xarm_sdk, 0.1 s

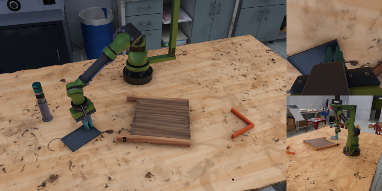R 318 -328 20, -5 12 -99, -34 93 13, 10. Camera 1163 -335 857, -74 23 -64, 30 95 0
arm.set_servo_cartesian([318.3, -327.7, 19.8, 172.5, -0.5, -160.0])
arm.set_gripper_position(91)

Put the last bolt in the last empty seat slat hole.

arm.set_servo_cartesian([318.4, -327.0, 16.3, 172.6, -0.2, -160.0])
